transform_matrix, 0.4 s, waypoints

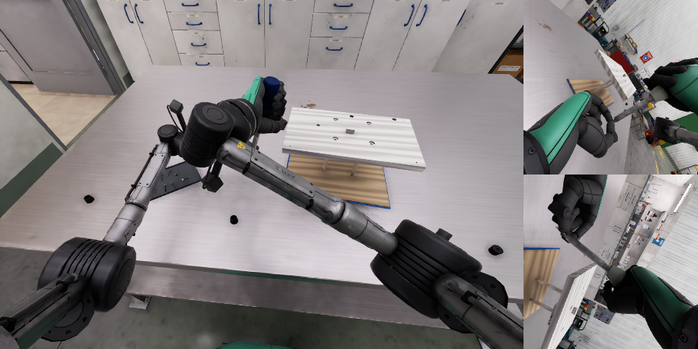R 542 -5 234, 44 -84 -32, 88 47 -3, 0, tips 35 64 103, 20 38 68, 5 36 68, -9 33 63, -22 31 60. L 514 80 117, -69 -72 -3, -72 68 14, 0, tips 18 -40 106, 19 -53 107, 7 -45 63, -10 -43 56, -22 -41 51. Base. Head 6 39. Camera 159 9 490, 65 8 -75, 11 -99 -2
right matrix: -0.178 0.882 0.436 0.542 0.272 0.470 -0.840 -0.005 -0.946 -0.031 -0.324 0.234; gripper: 0.000; thumb: 0.035 0.064 0.103; index: 0.020 0.038 0.068; middle: 0.005 0.036 0.068; ring: -0.009 0.033 0.063; little: -0.022 0.031 0.060
left matrix: 0.078 -0.719 -0.690 0.514 -0.118 0.681 -0.723 0.080 0.990 0.138 -0.032 0.117; gripper: 0.000; thumb: 0.018 -0.040 0.106; index: 0.019 -0.053 0.107; middle: 0.007 -0.045 0.063; ring: -0.010 -0.043 0.056; little: -0.022 -0.041 0.051
base: 0.000 0.000 0.000
head: 0.109 0.678

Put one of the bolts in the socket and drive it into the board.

right matrix: -0.183 0.852 0.490 0.546 0.263 0.522 -0.811 -0.003 -0.947 -0.019 -0.320 0.234; thumb: 0.034 0.065 0.102; index: 0.020 0.045 0.058; middle: 0.005 0.044 0.060; ring: -0.011 0.044 0.053; little: -0.021 0.040 0.047
left matrix: 0.078 -0.719 -0.690 0.513 -0.119 0.681 -0.723 0.080 0.990 0.138 -0.032 0.117; thumb: 0.018 -0.044 0.105; index: 0.020 -0.049 0.104; middle: 0.007 -0.046 0.063
head: 0.111 0.678
